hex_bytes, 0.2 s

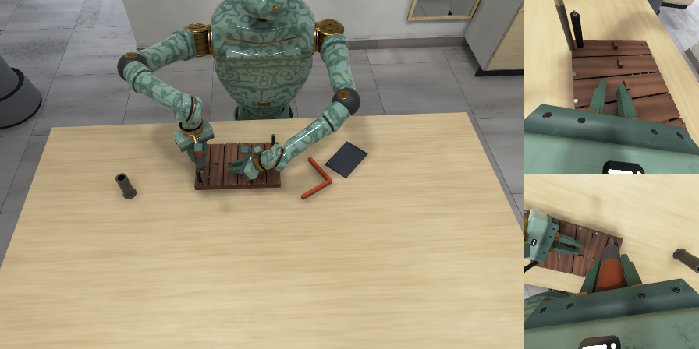R -218 991 777, 0 100 -1, -85 0 -52, 34. L -119 1141 836, -76 60 26, 32 0 95, 20. Base. Camera 1190, -1 82 58, 100 1 0

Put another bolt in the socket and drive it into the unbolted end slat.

7FF809815800800800FFF800800800800800800D11800800800
